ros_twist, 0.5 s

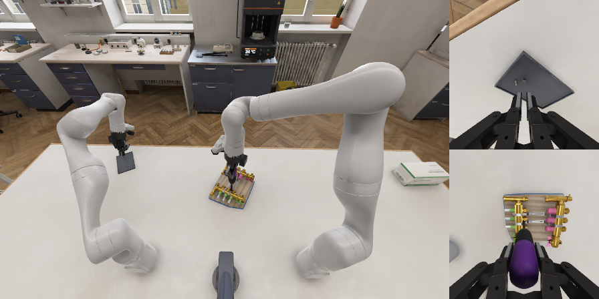R 364 -21 202, 0 0 -100, 91 -41 0, 35. L 590 637 59, -33 14 -93, -38 -93 0, 8. Camera -81 2 826, 68 2 -73, 3 -100 0

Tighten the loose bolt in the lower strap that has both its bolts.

right_twist: {linear: {x: 0.002, y: 0.001, z: 0.008}, angular: {x: 0.00, y: 0.00, z: 0.00}}
right_gripper: {position: 0.000}
left_twist: {linear: {x: 0.000, y: 0.000, z: 0.000}, angular: {x: 0.00, y: 0.00, z: 0.00}}
left_gripper: {position: 0.009}
